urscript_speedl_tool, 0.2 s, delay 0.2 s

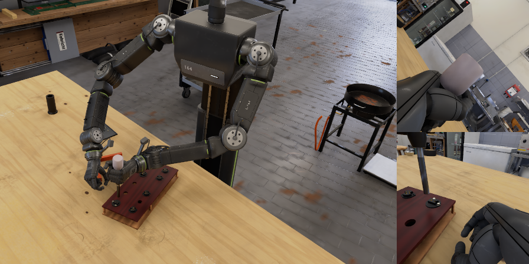R -277 991 1016, 54 81 -21, -36 -1 -93, 2, tips 14 29 90, 15 51 92, 5 36 62, -9 34 55, -18 33 50. L -255 807 917, -99 -13 -9, -9 -1 100, 0, tips 30 -53 87, 17 -30 59, 5 -29 59, -7 -25 56, -18 -24 54. Base. Camera 1787, 4 57 82, 100 -8 0

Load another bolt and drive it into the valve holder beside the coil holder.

speedl(in_tool([-0.041, -0.108, -0.069, -0.26, 0.27, 0.37]), a=5) # right
rq_move(247) # right
set_thumb([0.000, 0.000, 0.000]) # right
set_index([0.000, 0.000, 0.000]) # right
set_middle([0.000, 0.000, 0.000]) # right
set_ring([0.000, 0.000, 0.000]) # right
set_little([0.000, 0.000, 0.000]) # right
speedl(in_tool([0.008, -0.010, -0.099, 0.28, 0.23, -0.59]), a=5) # left
rq_move(255) # left
set_thumb([0.000, 0.000, 0.000]) # left
set_index([0.000, 0.000, 0.000]) # left
set_middle([0.000, 0.000, 0.000]) # left
set_ring([0.000, 0.000, 0.000]) # left
set_little([0.000, 0.000, 0.000]) # left
set_base([0.000, 0.000, 0.00])
